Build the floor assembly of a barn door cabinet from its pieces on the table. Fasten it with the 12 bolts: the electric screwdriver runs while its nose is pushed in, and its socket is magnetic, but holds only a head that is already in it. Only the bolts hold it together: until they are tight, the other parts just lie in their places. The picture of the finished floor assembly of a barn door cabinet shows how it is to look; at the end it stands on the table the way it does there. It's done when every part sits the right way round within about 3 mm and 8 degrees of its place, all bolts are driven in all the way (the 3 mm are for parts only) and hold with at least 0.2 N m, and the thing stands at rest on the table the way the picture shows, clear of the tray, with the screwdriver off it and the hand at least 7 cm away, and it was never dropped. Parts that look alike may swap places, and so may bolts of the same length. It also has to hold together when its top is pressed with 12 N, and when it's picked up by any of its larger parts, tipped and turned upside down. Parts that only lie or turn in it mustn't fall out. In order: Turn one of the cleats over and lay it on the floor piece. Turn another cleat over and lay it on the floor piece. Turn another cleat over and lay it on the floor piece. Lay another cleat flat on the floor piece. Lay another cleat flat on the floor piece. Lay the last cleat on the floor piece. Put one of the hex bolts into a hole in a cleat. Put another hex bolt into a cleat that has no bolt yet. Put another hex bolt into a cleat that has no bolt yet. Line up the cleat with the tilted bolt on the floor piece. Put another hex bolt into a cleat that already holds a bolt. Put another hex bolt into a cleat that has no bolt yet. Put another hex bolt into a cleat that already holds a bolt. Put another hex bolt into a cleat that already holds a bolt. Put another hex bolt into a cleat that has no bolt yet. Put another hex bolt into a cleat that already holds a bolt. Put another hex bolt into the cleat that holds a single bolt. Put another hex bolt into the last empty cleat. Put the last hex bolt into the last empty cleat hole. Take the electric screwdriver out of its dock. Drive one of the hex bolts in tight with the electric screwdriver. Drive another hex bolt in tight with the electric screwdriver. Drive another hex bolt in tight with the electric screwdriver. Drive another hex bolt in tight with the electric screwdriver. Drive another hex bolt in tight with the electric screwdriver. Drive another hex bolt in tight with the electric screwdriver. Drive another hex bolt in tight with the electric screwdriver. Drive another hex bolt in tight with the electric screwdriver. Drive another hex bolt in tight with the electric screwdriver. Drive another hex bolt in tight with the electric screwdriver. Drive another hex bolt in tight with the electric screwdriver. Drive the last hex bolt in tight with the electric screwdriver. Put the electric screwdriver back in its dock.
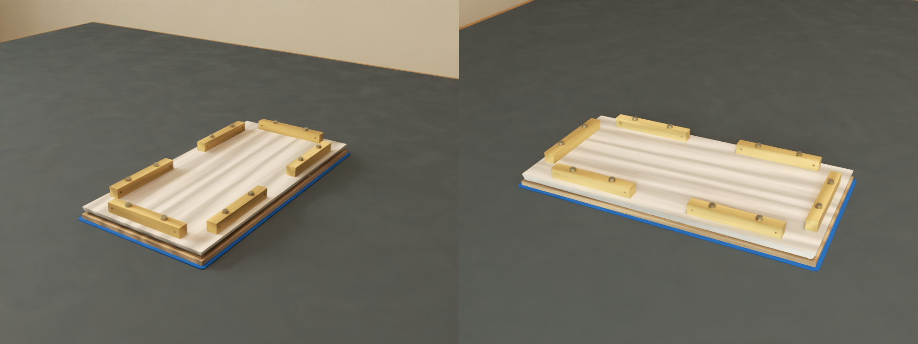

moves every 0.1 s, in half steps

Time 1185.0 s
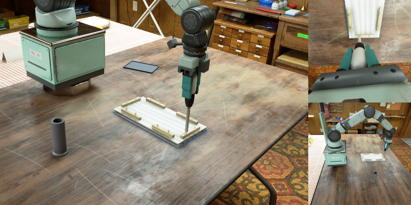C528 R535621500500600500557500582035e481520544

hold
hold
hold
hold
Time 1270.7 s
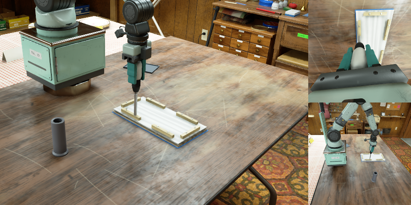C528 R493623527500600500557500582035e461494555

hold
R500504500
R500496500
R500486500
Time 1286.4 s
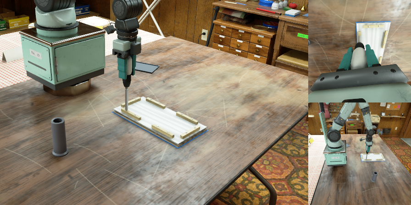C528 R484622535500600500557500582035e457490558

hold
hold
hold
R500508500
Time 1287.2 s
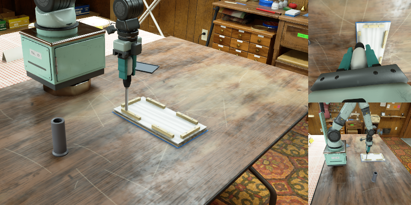C528 R485622535499600500557500582035e457491558

hold
hold
hold
hold
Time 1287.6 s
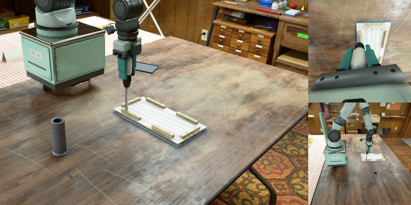C528 R484622535500600500557500582035e457491559

hold
hold
hold
hold
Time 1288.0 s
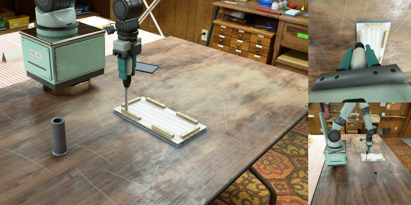C528 R484622535500600500557500582035e457491558

hold
hold
hold
hold
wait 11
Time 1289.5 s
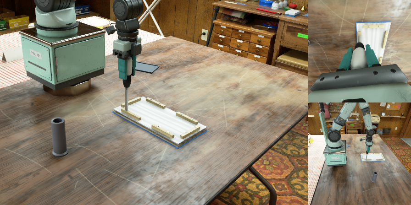C528 R484622535500600500557500582035e457491558

hold
hold
hold
hold
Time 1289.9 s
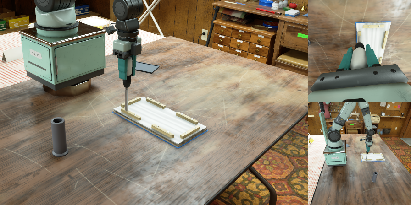C528 R484622535500600500557500582035e457491558

hold
hold
hold
hold
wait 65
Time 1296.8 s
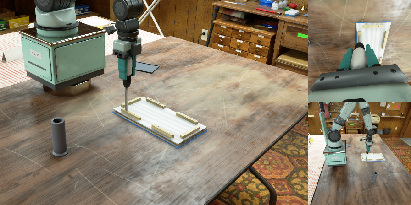C528 R484622535500600500557500582035e457491558

hold
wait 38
R500504500
R502494500
R502484500
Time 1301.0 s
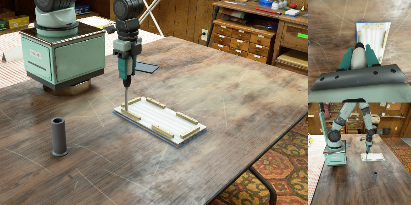C528 R485622535499600500557500582035e457490559

R500472500
R495456495
R487444484500504500500
R475438468500508500500
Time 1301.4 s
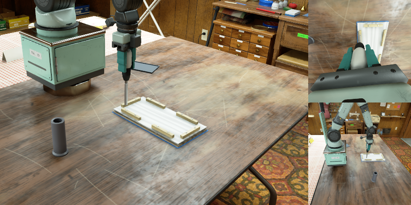C528 R483614534500600500558500581035e451486562

R461436449500512500500
R448444433500516500500
R440452424500516500500
R437458419500516500500
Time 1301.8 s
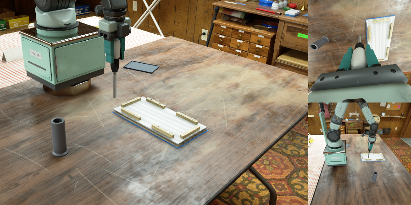C528 R475604523500600501565500576035e441482563

R434462415500516500500
R432462415498516500500
R432464415498516500500
R432464414498516500500
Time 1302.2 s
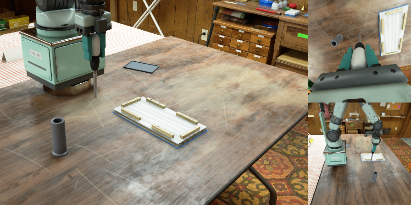C528 R460595503500600500574500567035e435482559

R432466415500516500500
R430468412500516500500e495512464
R432480415500516500500
R438504423498514502500
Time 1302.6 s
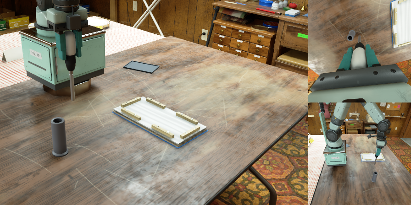C528 R446589486500600501581499558035e434484552

R449542439498512502500
R466576460500508500500
R482598483
R494598499
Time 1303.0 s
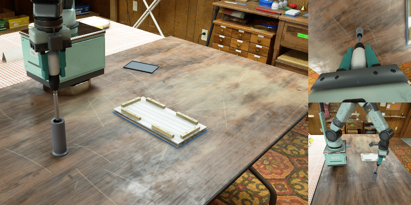C528 R438602476500600501585500553035e435492539

R501586504
R503564505
R503552504
R501544504
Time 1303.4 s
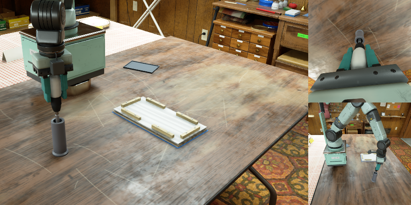C528 R438617477500600500585500553035e437498531

R501538504
R500532502
R500528500
R500522498
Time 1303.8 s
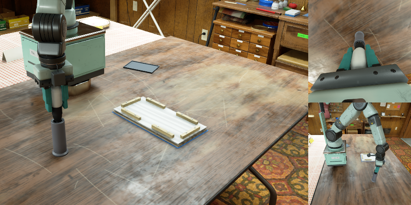C528 R438625477500600500585500553035e437502527

R502516498
R500508500
R500504500
R500504500500500500500
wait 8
R500506500500500500525
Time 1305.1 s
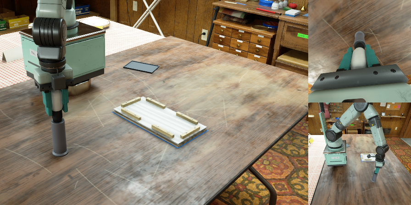C528 R438627477500600500585500553035e437503526

hold
hold
hold
hold
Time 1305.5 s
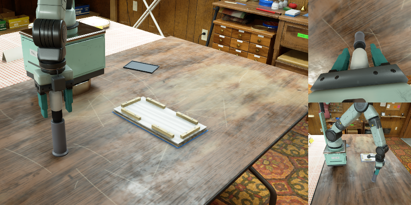C528 R438628477500600500585500553060e437503525

hold
R500496502
R500478502
R500458500
R502440498
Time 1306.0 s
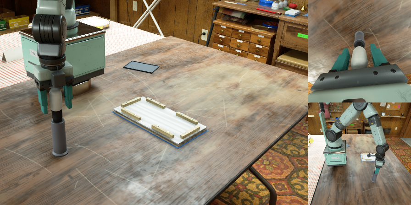C528 R438623477500600500585500553060e437501528

R504432497
R504428497
R502430498
R500438498
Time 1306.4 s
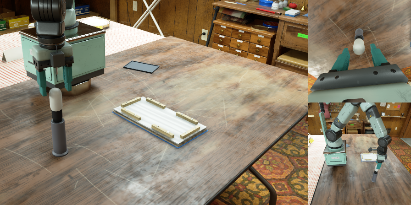C528 R438609477500600500585500553060e436494536

R498452498
R498472500
R500490500
hold
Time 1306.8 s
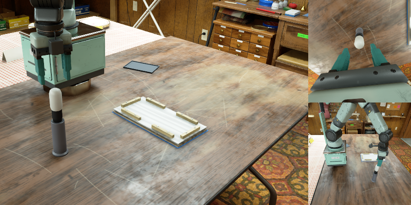C528 R438602477500600500585500553060e434491539

hold
hold
hold
hold
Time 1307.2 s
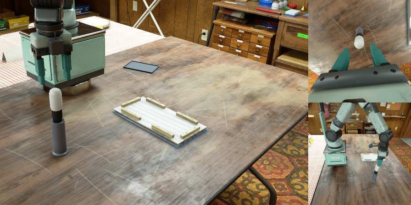C528 R438602476500600500585500553060e435492539

hold
hold
hold
hold
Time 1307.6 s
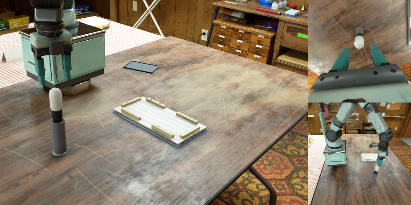C528 R438602476500600500585500553060e435492539

done
